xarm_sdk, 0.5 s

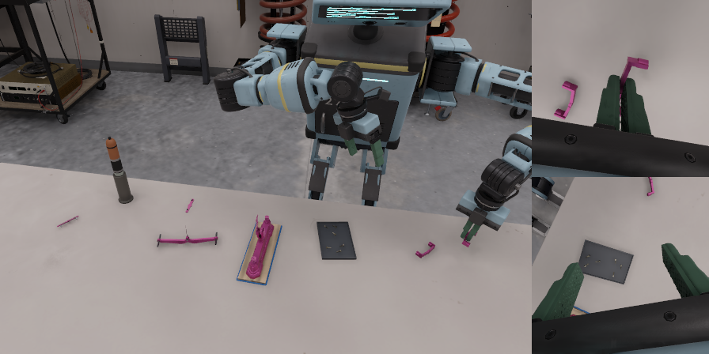R 447 53 291, -6 34 -94, 68 70 21, 85. L 415 361 58, -2 -11 -99, 43 89 -10, 4. Base. Camera 1338 32 861, -77 -21 -60, -26 97 0
right.set_servo_cartesian([447.4, 52.5, 291.0, 167.2, -16.2, 139.7])
right.set_gripper_position(657)
left.set_servo_cartesian([415.1, 360.8, 58.2, -174.0, 1.8, 154.3])
left.set_gripper_position(32)
base.move(0.0, 0.0, 0.0)

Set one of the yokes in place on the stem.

right.set_servo_cartesian([467.3, 60.5, 231.6, 184.5, -41.4, 93.3])
left.set_servo_cartesian([431.4, 279.6, 92.8, -172.6, 18.6, 103.4])
left.set_gripper_position(2)
base.move(0.0, 0.1, 0.0)
